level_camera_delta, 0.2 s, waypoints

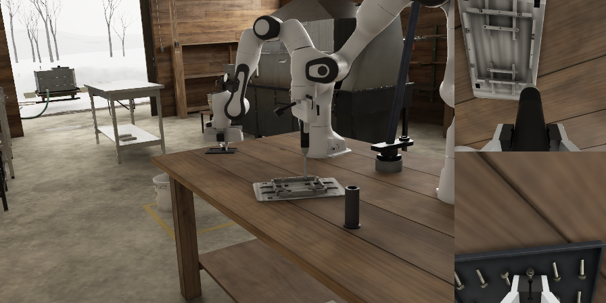R -49 508 2126, 0 100 0, 95 0 -32, 2. L 259 314 1548, -1 100 0, -12 0 99, 31. Camera 523, -2 24 97, 100 6 0

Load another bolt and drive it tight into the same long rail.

R500500500500501500498 L500500500500499499469
